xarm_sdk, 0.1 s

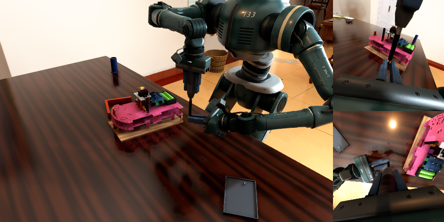R 432 84 225, 0 0 -100, 34 -94 0, 31. L 432 94 101, 34 -91 -21, -94 -35 0, 9. Base. Camera 1024 696 634, -53 -68 -51, -79 62 0
right.set_servo_cartesian([432.2, 83.9, 225.2, -179.9, -0.3, 20.1])
right.set_gripper_position(243)
left.set_servo_cartesian([431.9, 94.3, 101.0, -179.2, -77.7, -70.2])
left.set_gripper_position(71)
base.move(0.0, 0.0, 0.0)

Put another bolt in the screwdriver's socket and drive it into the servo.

right.set_servo_cartesian([434.4, 76.0, 250.1, -179.9, -0.3, 20.1])
right.set_gripper_position(2)
left.set_servo_cartesian([426.7, 104.7, 102.0, -178.1, -77.2, -71.6])
left.set_gripper_position(74)
